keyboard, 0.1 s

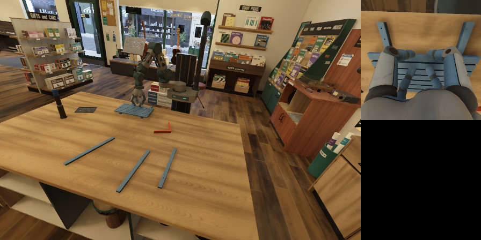R -339 645 1317, -6 100 1, 54 4 -84, 46, tips 0 -32 157, 33 0 158, 0 33 157, -33 0 157. Base. Camera 695, 5 51 86, 99 -10 0

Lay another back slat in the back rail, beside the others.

> r9 s6 l1
